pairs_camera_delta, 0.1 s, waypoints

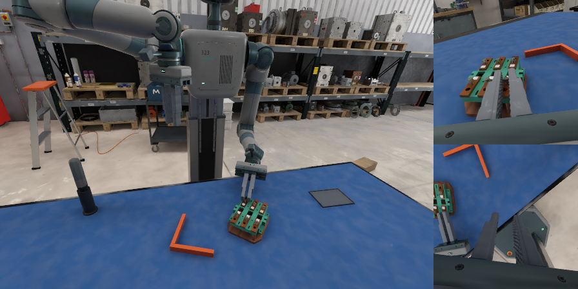R -140 -77 630, -3 90 44, -82 -28 51, 24. L 107 192 719, -27 58 -77, -96 -14 23, 11. Base. Camera 551, 4 -90 -44

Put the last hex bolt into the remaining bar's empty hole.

R: position x=+1 y=+0 z=+0 | L: position x=+0 y=+0 z=+1 rotation rx=+1.1 ry=+0.0 rz=+0.4 grip=+15 | base forward=+0 left=+0 turn_left=+0.0
